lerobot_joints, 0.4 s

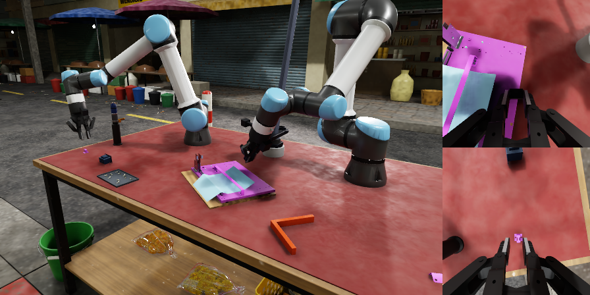R joints -55 20 104 113 80 -134, 508 -747 91, 4 25 -97, 98 -21 -2, 22. L joints 19 1 134 127 59 -91, 312 56 97, -28 -45 -85, -93 35 12, 23. Camera 1262 600 482, -77 -55 -31, -58 81 0
{"right_j1.pos": -54.7, "right_j2.pos": 20.3, "right_j3.pos": 103.6, "right_j4.pos": 113.1, "right_j5.pos": 79.7, "right_j6.pos": -133.6, "right_grip.pos": 26, "left_j1.pos": 19.4, "left_j2.pos": 0.9, "left_j3.pos": 133.7, "left_j4.pos": 127.5, "left_j5.pos": 58.8, "left_j6.pos": -91.1, "left_grip.pos": 27}

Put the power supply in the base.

{"right_j1.pos": -55.5, "right_j2.pos": 23.6, "right_j3.pos": 103.9, "right_j4.pos": 116.8, "right_j5.pos": 79.4, "right_j6.pos": -136.2, "right_grip.pos": 26, "left_j1.pos": 25.7, "left_j2.pos": 11.7, "left_j3.pos": 134.2, "left_j4.pos": 141.1, "left_j5.pos": 45.7, "left_j6.pos": -96.0, "left_grip.pos": 0}
